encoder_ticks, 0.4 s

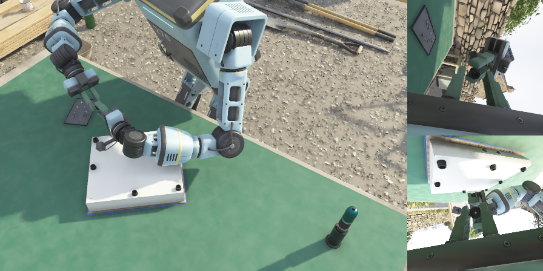R joints 84 42 -75 111 101 -40 -40, 441 -4 939, 0 86 -50, -100 0 0, 18. L joints 42 25 -30 102 112 -58 18, 440 19 939, 0 -100 0, 0 0 100, 33. Torso joints 436. Base. Camera 745 915 1819, -43 -49 -76, -76 65 0
2998,2527,1189,3312,3201,1597,1595,18,2523,2334,1709,3211,3323,1390,2249,33,436,0,0,2048

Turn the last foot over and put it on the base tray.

2996,2527,1190,3313,3200,1599,1593,0,2524,2334,1708,3211,3323,1390,2248,0,436,0,0,2048
